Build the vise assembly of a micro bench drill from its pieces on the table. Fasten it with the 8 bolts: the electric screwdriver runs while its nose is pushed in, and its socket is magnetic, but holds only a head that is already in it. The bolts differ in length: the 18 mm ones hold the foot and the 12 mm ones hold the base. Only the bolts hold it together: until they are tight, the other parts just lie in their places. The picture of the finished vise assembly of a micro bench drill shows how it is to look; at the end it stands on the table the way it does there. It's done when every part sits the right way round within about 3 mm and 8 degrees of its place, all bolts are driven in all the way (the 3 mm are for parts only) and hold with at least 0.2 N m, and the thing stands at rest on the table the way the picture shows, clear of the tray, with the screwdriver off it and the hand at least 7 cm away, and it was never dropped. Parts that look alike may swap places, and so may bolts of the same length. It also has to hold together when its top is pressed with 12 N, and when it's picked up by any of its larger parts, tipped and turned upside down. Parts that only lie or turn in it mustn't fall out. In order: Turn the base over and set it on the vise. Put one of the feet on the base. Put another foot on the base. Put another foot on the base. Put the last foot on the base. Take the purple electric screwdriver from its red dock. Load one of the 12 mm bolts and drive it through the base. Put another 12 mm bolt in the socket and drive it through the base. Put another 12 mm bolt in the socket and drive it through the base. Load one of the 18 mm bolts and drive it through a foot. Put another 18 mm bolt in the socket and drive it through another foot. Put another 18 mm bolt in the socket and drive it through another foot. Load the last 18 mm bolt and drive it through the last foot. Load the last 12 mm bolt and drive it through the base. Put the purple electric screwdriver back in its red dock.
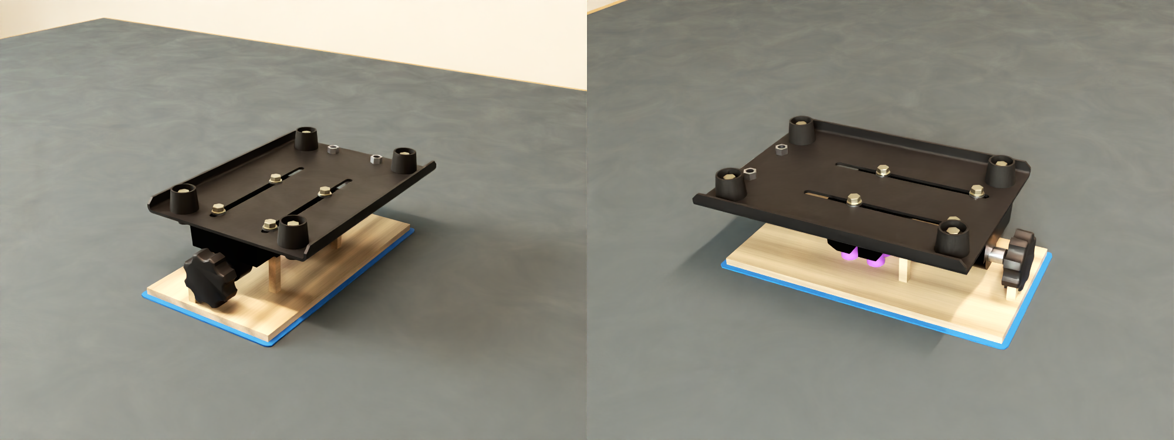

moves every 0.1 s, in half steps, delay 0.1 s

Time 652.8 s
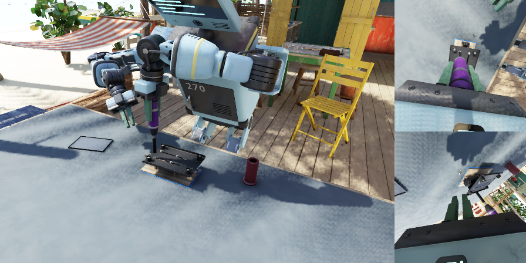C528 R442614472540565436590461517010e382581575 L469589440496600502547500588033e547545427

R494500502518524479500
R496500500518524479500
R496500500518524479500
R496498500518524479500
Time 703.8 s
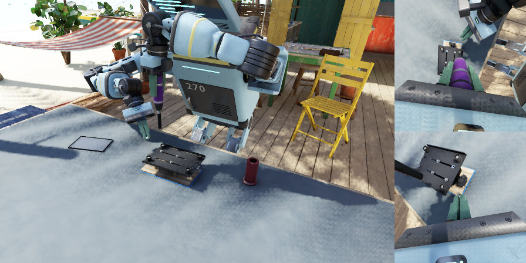C528 R459622463539570440408524468002e386593552 L469575458496600503547499588033e542536432

R500476504442484498500 L459498528
R499480503451488498500 L471498521
R499482503461492498500 L484498512
R499486503472496501500
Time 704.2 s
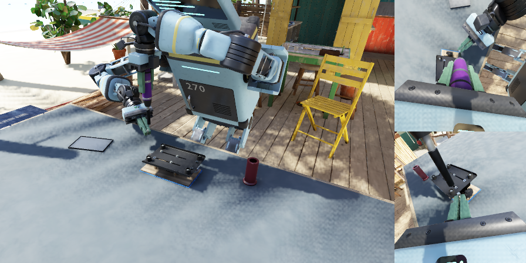C528 R459616465549539422414507449002e386594569 L459575465496600503547500588033e532536437

R501494502484498501500
hold
hold
L500498500
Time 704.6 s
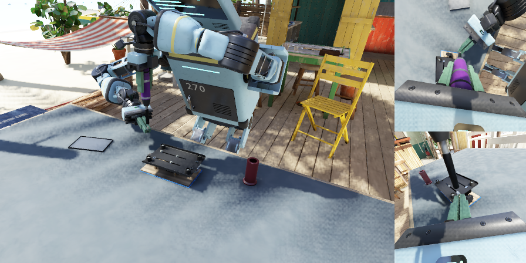C528 R459615465551528419415499447002e387596573 L459575465496600503547500588033e532536438

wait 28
L498500501
L497504502
L498508501
L500510500
